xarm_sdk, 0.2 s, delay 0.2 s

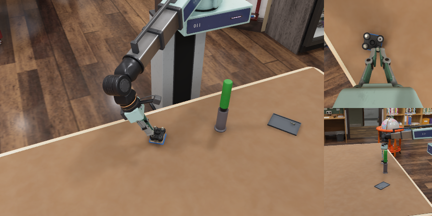R 501 -439 59, 16 40 -90, 92 -39 -1, 8. Base. Camera 1270 -720 879, -69 30 -66, 40 92 0
arm.set_servo_cartesian([501.3, -439.3, 59.4, -179.6, -25.5, 66.9])
arm.set_gripper_position(75)
base.move(0.0, 0.0, 0.0)

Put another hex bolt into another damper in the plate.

arm.set_servo_cartesian([501.3, -439.2, 54.2, -179.6, -25.4, 66.9])
arm.set_gripper_position(58)
